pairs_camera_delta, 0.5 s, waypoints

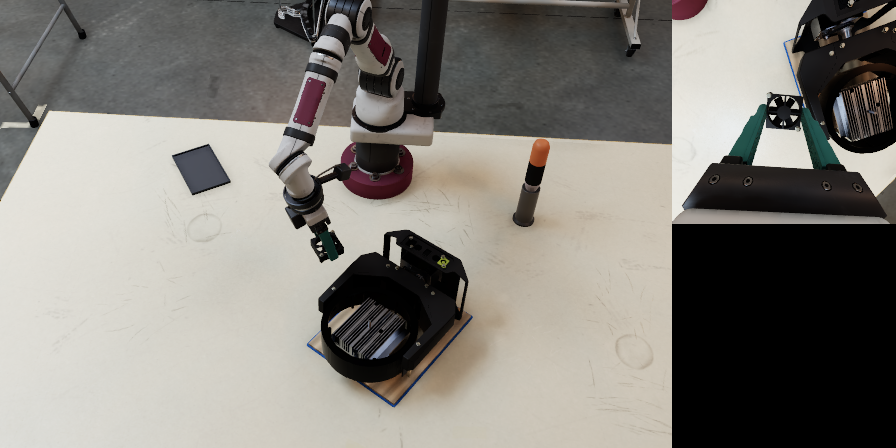R -19 38 1481, 23 57 79, 44 66 -61, 49. Camera 1267, 0 -68 -73

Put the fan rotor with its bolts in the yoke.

position x=+70 y=+59 z=-69 rotation rx=+1.3 ry=-10.1 rz=-13.2 grip=-10
